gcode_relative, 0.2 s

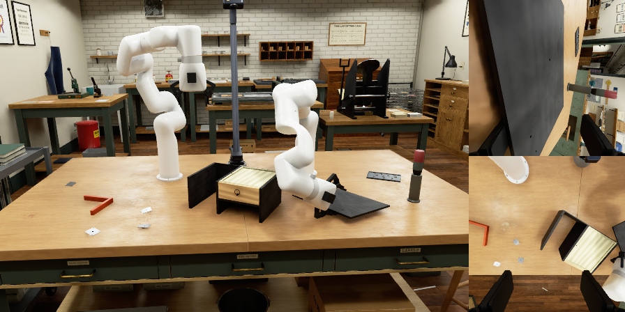R 349 -178 398, 0 0 -100, 0 100 0, 89. L 529 340 54, -43 77 -47, -23 41 88, 89. Camera 1756 -84 585, -96 4 -27, 5 100 -1

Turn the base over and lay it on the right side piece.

T2 G91 G1 X0.1 Y0.8 Z1.1 A-0.2 B-0.1 C0.0 S76.0
